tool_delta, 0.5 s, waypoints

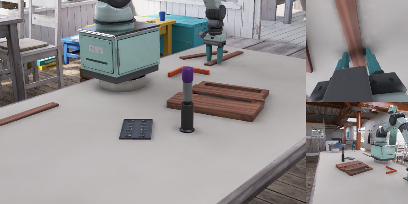R 281 566 2115, 0 100 0, 77 0 -63, 46. Camera 583, -1 34 94, 100 1 0

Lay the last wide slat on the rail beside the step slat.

R500500500500500500462
